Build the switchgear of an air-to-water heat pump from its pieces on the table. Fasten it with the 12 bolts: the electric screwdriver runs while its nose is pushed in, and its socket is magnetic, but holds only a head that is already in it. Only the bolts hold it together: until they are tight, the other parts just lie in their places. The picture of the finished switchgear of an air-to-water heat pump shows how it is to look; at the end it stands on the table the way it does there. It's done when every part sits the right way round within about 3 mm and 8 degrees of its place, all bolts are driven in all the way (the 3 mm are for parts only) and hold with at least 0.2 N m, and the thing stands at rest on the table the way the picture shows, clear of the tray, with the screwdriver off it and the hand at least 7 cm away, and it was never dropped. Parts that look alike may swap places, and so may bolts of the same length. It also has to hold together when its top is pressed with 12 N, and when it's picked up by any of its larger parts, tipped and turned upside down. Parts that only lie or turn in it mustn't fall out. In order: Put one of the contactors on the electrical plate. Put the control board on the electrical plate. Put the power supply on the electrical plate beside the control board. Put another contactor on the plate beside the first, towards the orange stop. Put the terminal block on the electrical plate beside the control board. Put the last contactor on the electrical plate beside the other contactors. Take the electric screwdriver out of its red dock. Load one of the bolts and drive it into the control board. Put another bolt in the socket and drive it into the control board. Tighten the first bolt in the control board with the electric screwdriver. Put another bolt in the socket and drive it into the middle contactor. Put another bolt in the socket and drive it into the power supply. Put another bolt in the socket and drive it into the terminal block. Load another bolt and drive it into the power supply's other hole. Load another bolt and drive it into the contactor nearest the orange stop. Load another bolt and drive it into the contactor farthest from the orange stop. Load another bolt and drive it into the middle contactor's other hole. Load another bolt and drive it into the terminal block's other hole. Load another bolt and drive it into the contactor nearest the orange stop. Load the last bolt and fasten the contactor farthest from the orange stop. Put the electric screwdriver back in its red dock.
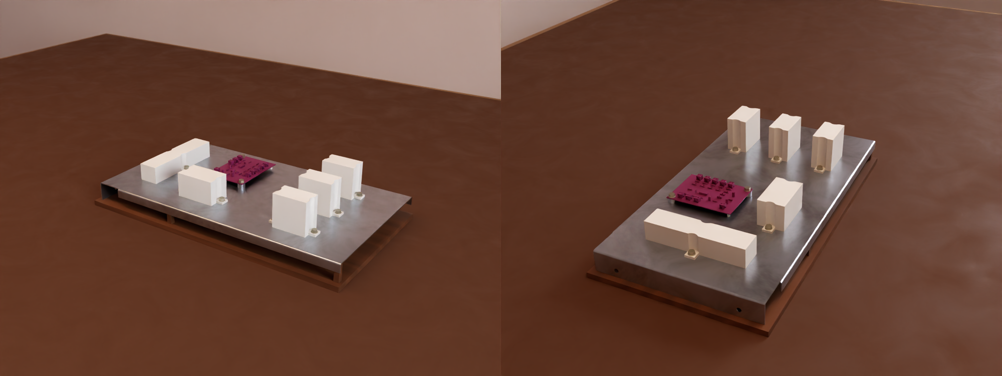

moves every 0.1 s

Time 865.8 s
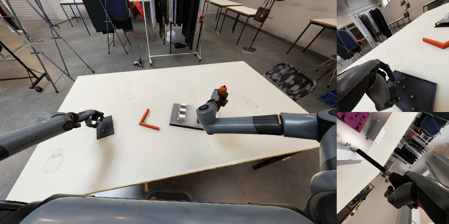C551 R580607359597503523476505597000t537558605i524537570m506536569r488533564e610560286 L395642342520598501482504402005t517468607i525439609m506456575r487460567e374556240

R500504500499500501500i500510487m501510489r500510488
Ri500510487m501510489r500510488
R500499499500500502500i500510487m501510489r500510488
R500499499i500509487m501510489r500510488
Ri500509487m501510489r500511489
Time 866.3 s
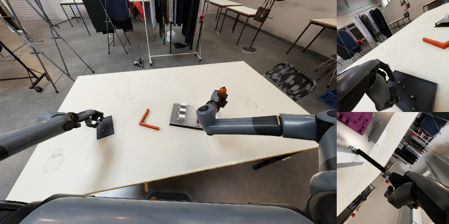C551 R580609359597505524476505597000t537558605i524537570m506536569r488533564e610561286 L395642342520598501482505402005t517468607i525439609m506456575r487460567e374556240

Ri500510487m501510489r500511489
Ri500510487m501510489r500510488
Ri500509487m501510489r500510488 L500500499
Ri500509487m501510489r500510488
Ri500510487m501510489r500510488
Ri500510487m501510489r500510488
Ri500510487m501510489r500510488
Ri500510487m501510489r500511489
Ri500510487m501510489r500511489
Ri500510487m501510489r500510488
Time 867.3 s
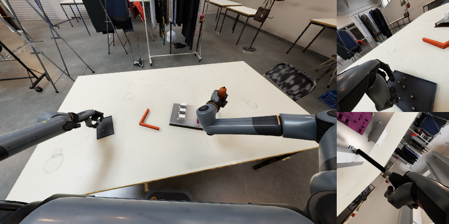C551 R580609359597505523476505597000t537558605i524537570m506536569r488533564e610561286 L395642342520598501482505402005t517468607i525439609m506456575r487460567e373556240

Ri500509487m501510489r500510488
Ri500509487m501510489r500510488
Ri500510487m501510489r500510488
Ri500510487m501510489r500510488
Ri500510487m501510489r500510488
Ri500510487m501510489r500511489
Ri500510487m501510489r500511489
Ri500510487m501510489r500510488
Ri500510487m501510489r500510488
Ri500510487m501510489r500510488
Ri500510487m501510489r500510488
Ri500510487m501510489r500510488
Ri500510487m501510489r500510488
Ri500510487m501510489r500511489
Ri500510487m501510489r500511489
Ri500510487m501510489r500510488
Ri500510487m501510489r500510488
Ri500510487m501510489r500510488
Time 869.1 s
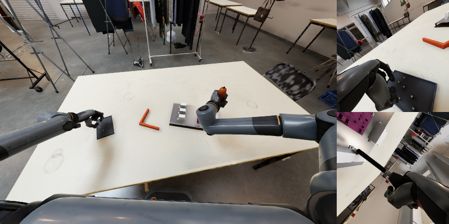C551 R580609359597505523476505597000t537558605i524537570m506536569r488533564e610561286 L395642342520598501482505402005t517468607i525439609m506456575r487460567e373556240

Ri500510487m501510489r500510488
Ri500510487m501510489r500510488
Ri500510487m501510489r500510488
Ri500510487m501510489r500511489
Ri500510487m501510489r500511489
Ri500510487m501510489r500510488
Ri500510487m501510489r500510488
Ri500510487m501510489r500510488
Ri500510487m501510489r500510488
Ri500510487m501510489r500510488
Ri500510487m501510489r500510488
Ri500510487m501510489r500511489
Ri500510487m501510489r500511489
R500499499i500510487m501510489r500510489 L501503500501499501500
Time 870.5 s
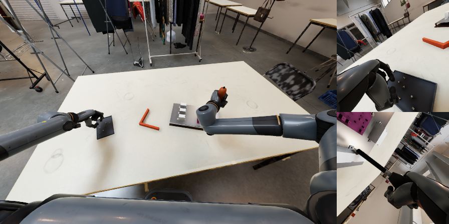C551 R580609359597505523476505597000t537558605i524537570m506536569r488533564e610561286 L395642342520598501482505402005t517468607i525439609m506456575r487460567e373556240

R502500498i500510487m501510489r500510488 L504508499504497502500
R502501498i500510487m501510489r500510488 L509511497506497502500e502520488
R501502498499500501500i500510487m501510489r500510488 L510512497506497501500
R500503499i500510487m501510489r500510488 L507512498505498501500
R500502500i500510487m501510489r500510488 L503511498503498501500
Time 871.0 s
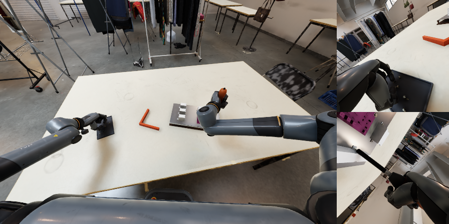C551 R581610358597505523476506597000t537558605i524537570m506536569r488533564e611561285 L398648341517598510486512402005t517468607i525439609m506456575r487460567e375568234

R501500501i500510487m501510489r500510488 L501508499
R501500501i500510487m501510489r500510488 L500506501
R501500501i500510487m501510489r500511488 L501504501
R501500501i500510487m501510489r500511489
R501499502i500510487m501510489r500510489
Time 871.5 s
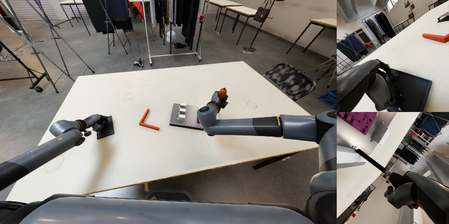C551 R581611359597505523476506597000t537558605i524537570m506536569r488533564e611561285 L399651342516598511487513402004t517468607i525439609m506456575r487460567e376572233

R501499502500500500500i500510487m501510489r500510488
Ri500510487m501510489r500510488
Ri500510487m501510489r500510488 Lt500501501
Ri500510487m501510489r500510488 Lt501498501i500503500
Ri500510487m501510489r500510488 Lt500495501i499505500
R500499500i500510487m501510489r500510488 Li499505500
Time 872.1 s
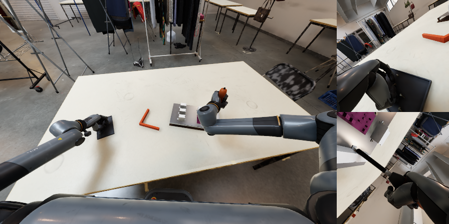C551 R581610360597505524476506597000t537558605i524537570m506536569r488533564e611561285 L399651342516598511487513402000t517465607i525442609m506456575r487460567e376572233

Ri500510487m501510489r500510488 Li500506499
Ri500510487m501510489r500510488 Lt500497500i500506499
Ri500510487m501510489r500510488 Lt500497500
Ri500510487m501510489r500510488 Lt500497500i500502500
R499501499i500510487m501510489r500510488 Lt500501500
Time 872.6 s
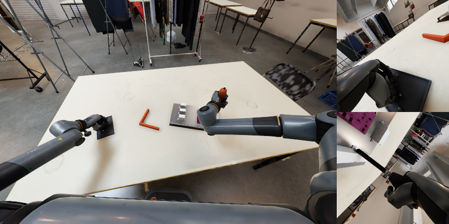C551 R581610359597505524476506597000t537558605i524537570m506536569r488533564e611561285 L399651342516598511487513402000t517461608i524448609m506456575r487460567e376572233

R498502498i500510487m501510489r500510488 Lt501499499i500503498m500500498r500499498
R498502498i500510487m501510489r500510488 Lt501498498i500504497m500500497r500500497
Ri500510487m501510489r500510488 L499500500t501497499m500500497r500500497
Ri500510487m501510489r500510488 L499498500m500500497r500500497
Ri500510487m501510489r500510488 L499495500m500500497r500500497
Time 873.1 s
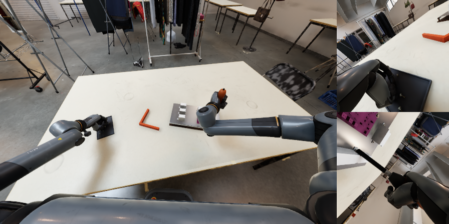C551 R581611359597504523476506597000t537558605i524537570m506536569r488533564e610562285 L399651341516598511487513402000t517461607i524449608m506456571r487460563e376572233

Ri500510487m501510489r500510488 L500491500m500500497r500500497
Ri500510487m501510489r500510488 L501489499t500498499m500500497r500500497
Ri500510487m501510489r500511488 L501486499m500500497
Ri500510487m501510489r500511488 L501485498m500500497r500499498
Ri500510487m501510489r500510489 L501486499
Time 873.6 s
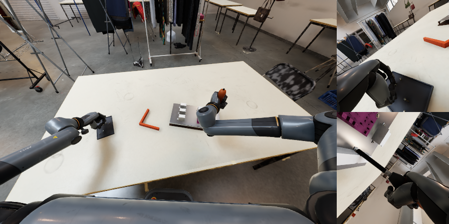C551 R581611359597504523476506597000t537558605i524537570m506536569r488533564e610562285 L399645341516598511487513402000t517460607i524449608m506456566r487459559e375567232

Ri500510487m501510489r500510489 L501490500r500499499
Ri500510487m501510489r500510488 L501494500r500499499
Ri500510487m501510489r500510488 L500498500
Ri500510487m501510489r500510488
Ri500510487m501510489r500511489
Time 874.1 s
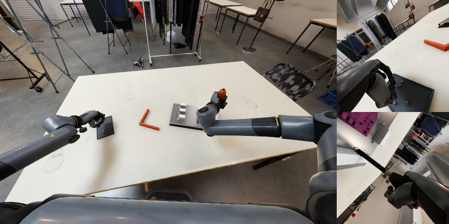C551 R581611359597504523476506597000t537558605i524537570m506536569r488533564e610562285 L399642341516598511487513402000t517460606i524450607m506456565r487458558e375565232

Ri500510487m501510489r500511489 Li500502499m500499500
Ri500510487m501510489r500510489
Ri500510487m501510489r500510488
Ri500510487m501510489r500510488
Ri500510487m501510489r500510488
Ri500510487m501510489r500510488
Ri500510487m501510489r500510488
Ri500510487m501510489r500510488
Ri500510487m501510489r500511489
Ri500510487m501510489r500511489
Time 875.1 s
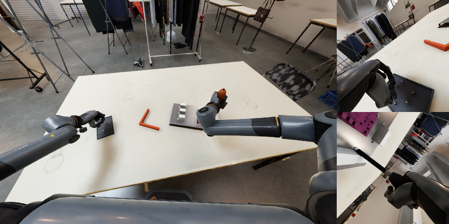C551 R581611359597504523476506597000t537558605i524537570m506536569r488533564e610562285 L399642341516598511487513402000t517460606i524451608m506455565r487458558e375565232

R499499500i500510487m501510489r500510489 L497501500t501500500i500499500m500501501r500500502
Ri500510487m501510489r500510488 L493501501t501504501i501494501m500501505r500501505
R499500501i500510487m501510489r500510488 L491501501t500508501i501490501m500501508r500502507
R500502501i500510487m501510489r500510488 L492502501i501491501m500501507r500501507
R501502500i500510487m501510489r500510488 L494501500m500500505
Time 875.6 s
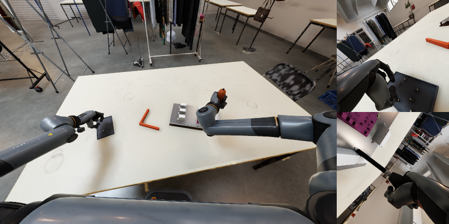C551 R581612359597504524476506597000t537558605i524537570m506536569r488533564e610562286 L396643342517598511487513402002t517467607i525441609m506457573r487460566e374563233

R502501499i500510487m501510489r500510488 Lr500500502
R503500499i500510487m501510489r500510488
R503500499i500510487m501510490r500511488
Ri500510487m501510490r500511488e500497502
R500501499i500510488m501510489r500510488
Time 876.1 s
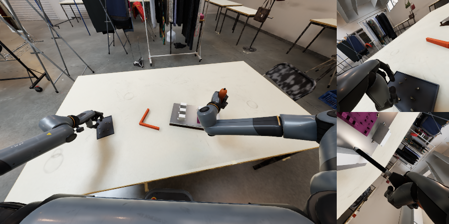C551 R582610359597506523476505597000t537558605i524537570m506536569r488533564e611560285 L396642342517598511487513402004t517468607i525440609m506456575r487460567e374561233

R500502500i500510488m501510489r500510488
R501504500i500509487m501510489r500510488
R501505500i500509487m501510489r500510488
R501505500i500509487m501510489r500510488
Ri500509487m501510489r500510488
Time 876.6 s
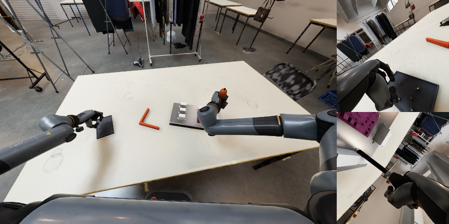C551 R582611359597506523476505597000t537558605i524537570m506536569r488533564e611560286 L396641342517598511487513402004t517468607i525440609m506456575r487460567e374561234

R500504500i500509487m501510489r500510488
Ri500509487m501510489r500510489
Ri500509487m501510489r500511489
Ri500509487m501510489r500510489
Ri500509487m501510489r500510488
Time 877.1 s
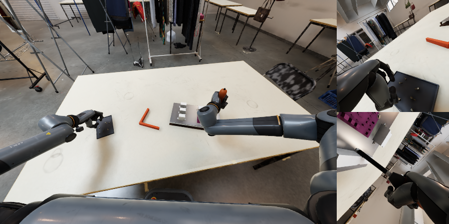C551 R582611359597506523476505597000t537558605i524537570m506536569r488533564e611560286 L396641342517598511487513402004t517468607i525440609m506456575r487460567e374561234

Ri500509487m501510489r500510488
Ri500509487m501510489r500510488
Ri500509487m501510489r500510488
Ri500509487m501510489r500510488
Ri500509487m501510489r500510488
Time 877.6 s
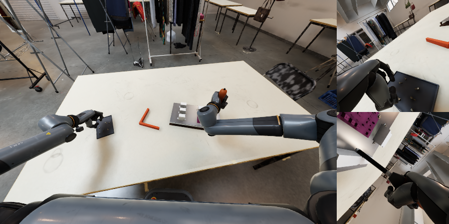C551 R582611359597506523476505597000t537558605i524537570m506536569r488533564e611560286 L396641342517598511487513402004t517468607i525440609m506456575r487460567e374561234

Ri500509487m501510489r500510488
Ri500509487m501510489r500510488
R500503500i500509487m501510489r500510488
Ri500509487m501509489r500510488
R501503499i500509487m501509489r500510488
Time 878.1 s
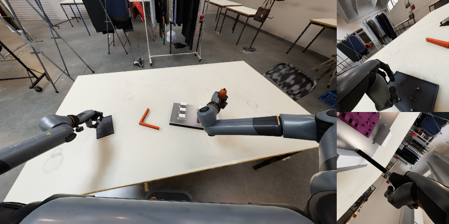C551 R582612359597506523476505597000t537558605i524537570m506536569r488533564e611560286 L396641342517598511487513402004t517468607i525440609m506456575r487460567e374561234

Ri500509487m501510489r500510488
R501503500i500509487m501510489r500510488
R500503500i500509487m501510489r500510488
Ri500509487m501510489r500510488
R500503500i500509487m501510489r500510488
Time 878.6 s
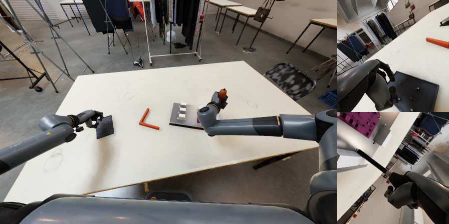C551 R582612359597506523476505597000t537558605i524537570m506536569r488533564e610561286 L396641342517598511487513402004t517468607i525440609m506456575r487460567e374561233

Ri500509487m501510489r500511488
Ri500509487m501510489r500510489
R501503500i500509487m501510489r500510489
Ri500509487m501510489r500510488
Ri500509487m501510489r500510488
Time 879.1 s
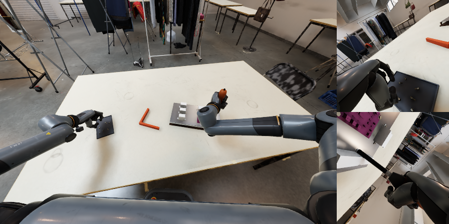C551 R582612359597506524476505597000t537558605i524537570m506537569r488533564e611561286 L396641342517598511487513402004t517468607i525440609m506456575r487460567e374561234

R501503500i500509487m501509489r500510488
Rt500503498i500509486m501509489r500511489
R500504501i500509487m501509489r500511489
Ri500509487m501509489r500511489
Ri500509487m501509489r500511489
Ri500509486m501509489r500511490
Ri500509486m501509489r500511490
Ri500509486m501509489r500511490
Ri500509486m501509488r500511490
Ri500509486m501509488r500511490
Ri500509486m501509488r500511490
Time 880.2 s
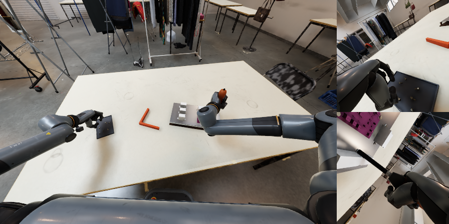C551 R582612360597506523476505597000t538558605i524537570m506537569r488533564e610561286 L396641342517598511487513402004t517468607i525440609m506456575r487460567e374561234

Ri500509486m501509489r500511490
Ri500509486m501509489r500511490
Ri500509486m501509488r500511490
Ri500509486m501509488r500511490
Ri500509486m501509488r500511490
Ri500509486m501509488r500511490
Ri500509486m501509488r500511490
Ri500509486m501509488r500511490
Ri500509486m501509489r500511490
Ri500509486m501509489r500511490
Ri500509486m501509488r500511490
Ri500509486m501509488r500511490
Ri500509486m501509488r500511490
Ri500509486m501509488r500511490
Ri500509486m501509488r500511490
Ri500509486m501509489r500511490
Ri500509486m501509489r500511490
Ri500509486m501509488r500511490
Ri500509486m501509488r500511490
Ri500509486m501509488r500511490
Ri500509486m501509488r500511490
Ri500509486m501509488r500511490
Ri500509486m501509489r500511490
Ri500509486m501509489r500511490
Ri500509486m501509488r500511490
Ri500509486m501509488r500511490
Ri500509486m501509488r500511491
Ri500509486m501509488r500511491
Ri500509486m501509488r500511490
Ri500509486m501509488r500511490
Ri500509486m501509488r500511490
Ri500509486m501509488r500511490
Ri500509486m501509488r500511490
Ri500509486m501509488r500511490
Ri500509486m501509488r500511490
Ri500509486m501509488r500511490
Ri500509486m501509488r500511490
Ri500509486m501509488r500511490
R500501500i500509486m501509488r500511490
R499493500i500509486m501509488r500511490 L503497499498500499500
R499485500i500509486m501509488r500511490 L506493496494500498500
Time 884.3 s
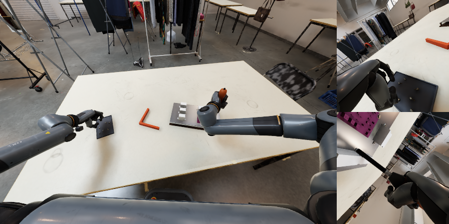C551 R581610359597506523476506597000t538558605i524537570m506537569r488533564e611560286 L396640341518598509487511401004t517468607i525440609m506456575r487460567e374560234

R499486500i500509486m501509488r500511490 L510487492490501497500
Ri500509486m501509488r500511490 L514485489486501496500
Ri500509486m501509488r500511490 L514496488487500497500
Ri500509486m501509488r500511490 L511509491490500497500
R499499500i500509486m501509488r500511490 L506515495494500498500
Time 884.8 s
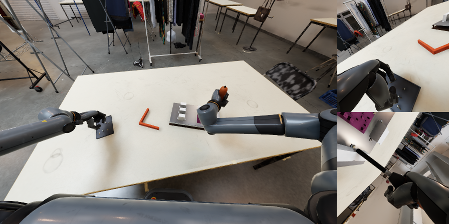C551 R581608359597505523476506597000t538558605i524537570m506537569r488533564e611559285 L402639335523597489487492401004t517468607i525440609m506456575r487460567e373547240

Ri500509486m501509488r500511490 L501513498
Ri500509486m501509488r500511490 L500508499
Ri500509486m501509488r500511490
Ri500509486m501509488r500511490
Ri500509486m501509488r500511490
Ri500509486m501509488r500511490
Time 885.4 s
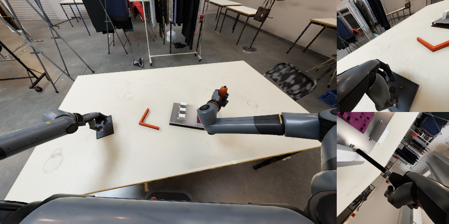C551 R581608359597505523476506597000t538558605i524537570m506537569r488533564e611559285 L403642335523597488487491401004t517468607i525440609m506456575r487460567e373552240

Ri500509486m501509488r500511490
Ri500509486m501509488r500511490
Ri500509485m501509488r500511490
Ri500509485m501509488r500511490
Ri500509486m501509488r500511490
Ri500509486m501509488r500511490
Ri500509486m501509488r500511490
Ri500509486m501509488r500511490
Ri500509486m501509489r500511490
Ri500509486m501509489r500511490
Ri500509486m501509488r500511490
Ri500509486m501509488r500511490
Ri500509486m501509488r500511490
Ri500509486m501509488r500511490
Ri500509486m501509488r500511490
Ri500509486m501509488r500511490
Ri500509486m501509488r500511490
Ri500509486m501509488r500511490
Ri500509486m501509488r500511490
Ri500509486m501509488r500511490
Ri500509486m501509488r500511490
Ri500509486m501509488r500511490
Ri500509486m501509488r500511490
Ri500509486m501509488r500511490
Ri500509486m501509488r500511490
Ri500509486m501509488r500511490
Ri500509486m501509488r500511490
Ri500509486m501509488r500511490
Ri500509486m501509488r500511490
Ri500509486m501509488r500511490
Ri500509486m501509488r500511490
Ri500509486m501509488r500511490
Ri500509486m501509488r500511490
Ri500509486m501509488r500511490
Ri500509486m501509488r500511490
Ri500509486m501509488r500511490
Ri500509486m501509488r500511490
Ri500509486m501509488r500511490
Ri500509486m501509488r500511490
Ri500509486m501509488r500511490
Ri500509486m501509488r500511490 L500501500
Ri500509486m501509488r500511490 L503505499500502500500
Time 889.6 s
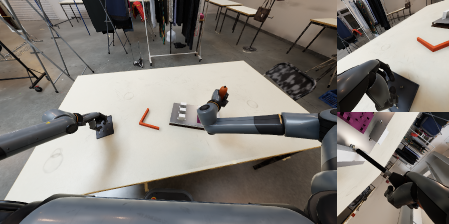C551 R581608359597504523476506597000t538558605i524537570m506537569r488533564e611559285 L403642335523597488487491401004t517468607i525440609m506456575r487460567e373552240

Ri500509486m501509488r500511490 L507509499500504500500
Ri500509486m501509488r500511490 L508512499500504500500
Ri500509486m501509488r500511490 L507513499500504500500
Ri500509486m501509488r500511490 L504511499
Ri500509486m501509488r500511490 L502508499
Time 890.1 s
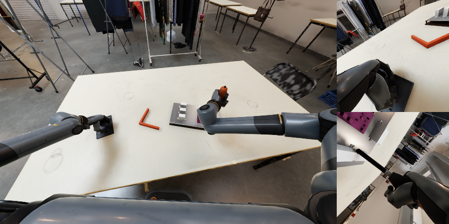C551 R581608359597505523476506597000t538558605i524537570m506537569r488533564e611559285 L406648335522596486480491402004t517468607i525440609m506456575r487460567e374559241

Ri500509486m501509488r500511490 L501505500
Ri500509486m501509488r500511490 L500504500
Ri500509486m501509488r500511490 L500503500
Ri500509486m501509488r500511490
Ri500509486m501509488r500511490
Ri500509486m501509488r500511490 Lt500497500i500502500
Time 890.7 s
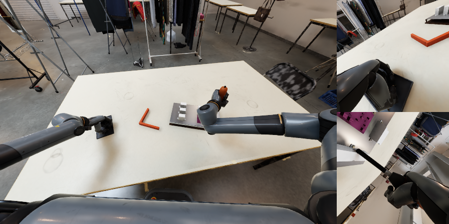C551 R581608359597504523476506597000t538558605i524537570m506537569r488533564e611559286 L406650335522597487480491402004t517468607i525440609m506456575r487460567e374561241

Ri500509486m501509488r500511490 Lt500495500i499505500
Ri500509486m501509488r500511490
Ri500509486m501509488r500511490 Lt500497500i499505500
Ri500509486m501509488r500511490 Lt500498500i499505500
Ri500509486m501509488r500511490 Lt500498500
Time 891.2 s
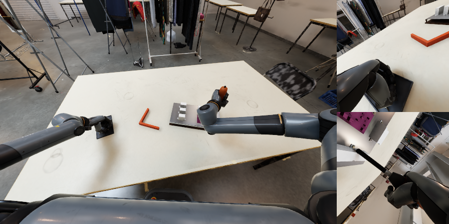C551 R581608359597504523476506597000t538558605i524537570m506537569r488533564e611559286 L406650335522597487480491402000t517462607i524447609m506456575r487460567e374561241

Ri500509486m501509488r500511490 Lt500497501
Ri500509486m501509488r500511490 Lt500497501i500502500
Ri500509486m501509488r500511490 Lt500501500i500501500
Ri500509486m501509488r500511490 Lt501500499i500503498m500500499r500500499
Ri500509486m501509488r500511490 Lt501499498i500504497m500500497r500500497
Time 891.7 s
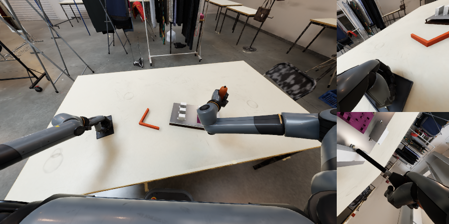C551 R581608359597505523476506597000t538558605i524537570m506537569r488533564e611559286 L406650335522597487480491402000t517461607i524449609m506456575r487460567e374561241

Ri500509486m501509488r500511490 Lt501498499i500503498
Ri500509486m501509488r500511490 Lt501497499m500500497r500500497
Ri500509486m501509488r500511490 L499498500m500500497r500500497
Ri500509486m501509488r500511490 L499495500m500500497r500500497
Ri500509486m501509488r500511490 L500492500m500500497r500500497
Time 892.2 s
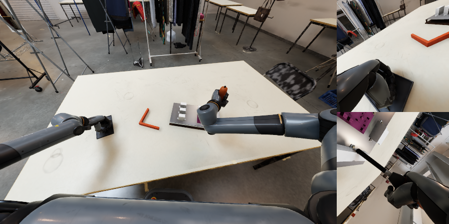C551 R581608359597504523476506597000t538558605i524537570m506537569r488533564e611559285 L406649335523596486480491402000t517461607i524449608m506456570r487460562e374560241

Ri500509486m501509488r500511490 L500489500m500500497r500500497
Ri500509486m501509488r500511490 L500487500m500500497r500499498
Ri500509486m501509488r500511490 L500485500
Ri500509486m501509488r500511490 L500487499m500499498r500499499
Ri500509486m501509488r500511490 L500490500r500499499
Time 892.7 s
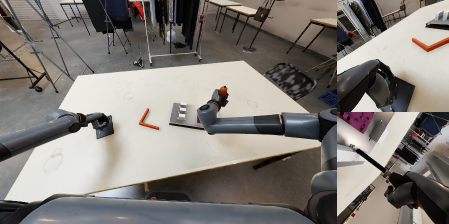C551 R581608359597504523476506597000t538558605i524537570m506537569r488533564e611559285 L406642335522597487481491402000t517461607i524449608m506456566r487459559e373554241

Ri500509486m501509488r500511490 L500495499t500498499
Ri500509486m501509488r500511490
Ri500509486m501509488r500511490 L500499500
Ri500509486m501509488r500511490
Ri500509486m501509488r500511490
Ri500509486m501509488r500511490
Ri500509486m501509488r500511490
Ri500509486m501509488r500511490
Ri500509486m501509488r500511490
Ri500509486m501509488r500511490
Ri500509486m501509488r500511490
Ri500509486m501509488r500511490
Ri500509486m501509488r500511490
Ri500509486m501509488r500511490
Ri500509486m501509488r500511490
Ri500509486m501509488r500511490
Ri500509486m501509488r500511490
Ri500509486m501509488r500511490
Ri500509486m501509488r500511490
Ri500509486m501509488r500511490
Ri500509486m501509488r500511490
Ri500509486m501509488r500511490
Ri500509486m501509488r500511490
Ri500509486m501509488r500511490
Ri500509486m501509488r500511490
Ri500509486m501509488r500511490
Ri500509486m501509488r500511490
Ri500509486m501509488r500511490 Lt501498500
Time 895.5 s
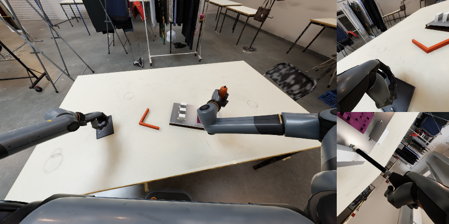C551 R581608359597504523476506597000t538558605i524537570m506537569r488533564e611559285 L406641335522597487480491402000t517461606i524449608m506455565r487458558e373552241

Ri500509486m501509488r500511490 L500498499
Ri500509486m501509488r500511490 L499493499
Ri500509486m501509488r500511490 L499485499t501498499i500503498
Ri500509486m501509488r500511490 L500476499
Ri500509486m501509488r500511490 L505471499500500498500
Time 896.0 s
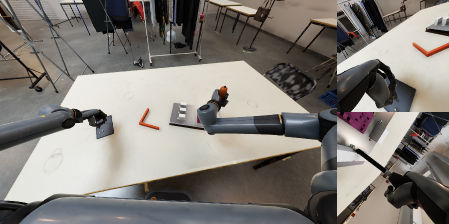C551 R581608359597504523476506597000t538558605i524537570m506537569r488533564e611559285 L406633335523596487481491402000t517460607i524449609m506455565r487458558e374544242

Ri500509486m501509488r500511490 L513472499502499493500
Ri500509486m501509488r500511490 L521475499503498489500e511456512
Ri500509486m501509488r500511490 L531477501504497485500
Ri500509486m501509488r500511490 L540478504506496480500
Ri500509486m501509488r500511490 L544480504507494476500
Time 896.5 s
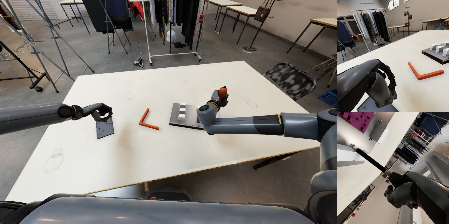C551 R581609359597505523476506597000t538558605i524537570m506537569r488533564e610560286 L423622336548587497485504401000t517460607i524449608m506455565r487458558e378528246

Ri500509486m501509488r500511490 L543478504507493475500e492523491
Ri500509486m501509488r500511490 L542476505507492474500
Ri500509486m501509488r500511490 L541476506507490474500
Ri500509486m501509488r500511490 L541475508507487473500
R500499500i500509486m501509488r500511490 L540476509506486472500
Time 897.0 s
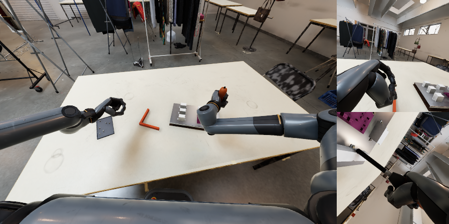C551 R581609359597504523476506597000t538558605i524537570m506537569r488533564e611560286 L448608341582554520511519402000t517460607i524449608m506455565r487458558e374544241

Ri500509486m502509488r500511490 L538479509505484471500e498545502
Ri500509487m502509488r500511490e500500500 L535482508504482471500i500503498
Ri500509487m502509488r500511490 L530488506503481472500
Ri500509486m502509488r500511490 L526494505501481473500
Ri500509486m502509488r500511490 L523504504498480474500
